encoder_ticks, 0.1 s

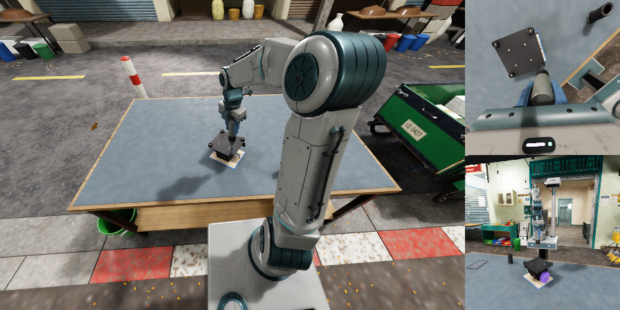R joints 11 17 27 104 -8 60 -113, 511 93 294, 0 1 -100, -75 -66 0, 36. Torso joints 513. Base. Camera -1 142 758, 62 -6 -78, -10 -99 0
2174,2241,2356,3237,1954,2736,767,36,513,0,0,2048

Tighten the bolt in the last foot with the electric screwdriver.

2169,2248,2353,3230,1946,2737,773,26,513,0,0,2048
